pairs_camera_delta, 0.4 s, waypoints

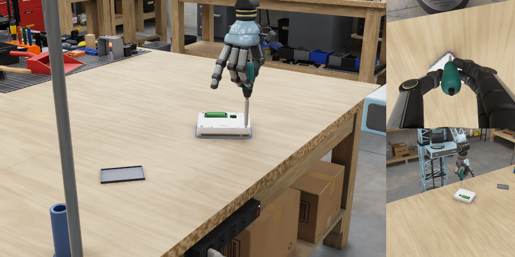R 155 -149 1520, 2 94 34, -73 24 -64, 22, tips 0 -24 174, 30 12 177, 0 21 177, -30 99 175. Camera 602, -1 -93 -36

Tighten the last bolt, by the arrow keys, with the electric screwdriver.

position x=+0 y=+4 z=+2 rotation rx=+0.0 ry=-0.1 rz=+0.0 grip=-15 thumb thumb_x=+0 thumb_y=+27 thumb_z=-12 index index_x=+0 index_y=-22 index_z=-11 middle middle_x=+0 middle_y=-25 middle_z=-11 ring ring_x=+0 ring_y=+0 ring_z=+0
